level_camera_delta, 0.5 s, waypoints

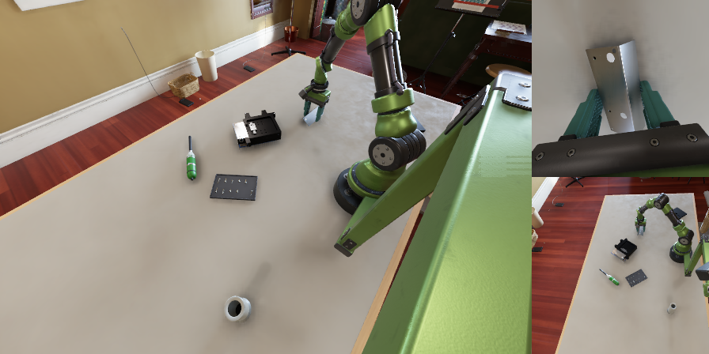R 211 525 734, 0 100 0, -75 0 66, 53. Camera 537, 0 81 59, 100 0 0

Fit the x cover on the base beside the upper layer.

R500501501501542500499
